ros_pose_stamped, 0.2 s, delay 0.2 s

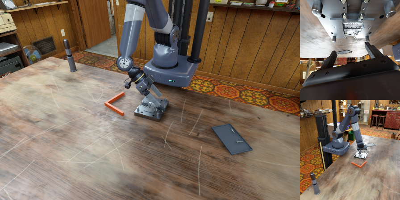R 373 85 841, -8 70 -71, -94 -28 -18, 91. Base. Camera 984 309 1318, -73 -32 -60, -41 91 2
pose: {position: {x: 0.3727, y: 0.0854, z: 0.8405}, orientation: {x: -0.762, y: 0.524, z: 0.248, w: 0.289}}
gripper: {position: 0.0914}
base: {forward: 0.0000, left: 0.0000, turn_left: 0.000}

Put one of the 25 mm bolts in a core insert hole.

pose: {position: {x: 0.3771, y: 0.1171, z: 0.8454}, orientation: {x: -0.837, y: 0.397, z: 0.218, w: 0.307}}
gripper: {position: 0.0814}
